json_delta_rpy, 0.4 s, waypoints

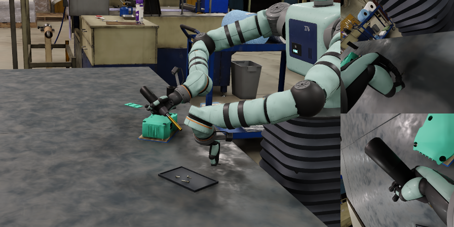R 604 -51 142, 84 54 9, 32 -34 -88, 0, tips 13 48 98, 20 42 104, 4 28 100. L 441 165 12, -13 2 -99, 46 89 -4, 0, tips 15 -35 90, 16 -45 91, 6 -38 53. Base. Camera 919 1482 566, -24 -93 -27, -97 24 3

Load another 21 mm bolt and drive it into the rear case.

{"right": {"position": {"x": 5.4, "y": 16.4, "z": -12.5}, "rotation": {"roll": 4.3, "pitch": 3.7, "yaw": -0.6}, "thumb": {"thumb_x": -3.0, "thumb_y": -9.0, "thumb_z": 5.0}, "index": {"index_x": -1.8, "index_y": -4.9, "index_z": -2.0}, "middle": {"middle_x": 1.0, "middle_y": 6.9, "middle_z": 3.7}}, "left": {"position": {"x": -1.6, "y": -2.1, "z": -15.3}, "rotation": {"roll": 0.1, "pitch": 0.0, "yaw": -4.0}, "thumb": {"thumb_x": 0.8, "thumb_y": -5.8, "thumb_z": -3.3}, "index": {"index_x": 1.0, "index_y": 5.6, "index_z": -3.0}, "middle": {"middle_x": 0.0, "middle_y": 0.0, "middle_z": -0.1}}, "base": {"forward": 0.0, "left": 0.1, "turn_left": 0.0}}
